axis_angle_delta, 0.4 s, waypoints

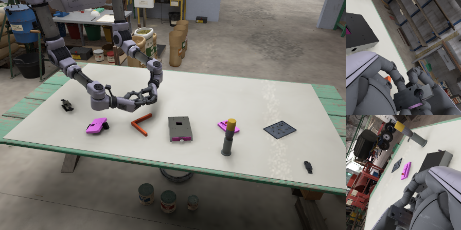R 448 -2 149, 0 100 0, 97 0 -26, 22, tips 15 21 109, 23 72 110, 5 43 72, -11 41 63, -27 38 58. L 447 -13 126, -14 -98 -14, -96 10 28, 12, tips 15 -27 108, 22 -62 110, 5 -45 62, -12 -43 56, -28 -40 51. Base. Camera 1297 -758 827, -53 63 -58, 76 65 1

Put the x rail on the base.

right position: 0.0 -0.9 0.0; gripper: 2.2; thumb: 0.0 0.0 0.0; index: -0.1 0.0 0.0; middle: 0.0 0.1 0.2; ring: 0.0 0.0 0.2; little: 0.0 0.0 0.2
left position: 0.0 0.0 0.0; gripper: 0.0; thumb: 0.2 -0.6 -0.2; index: 0.0 0.6 -0.3; middle: 0.0 0.1 0.1; ring: 0.0 0.1 0.1; little: 0.0 0.0 0.0
base: 0.0 0.0 0.0
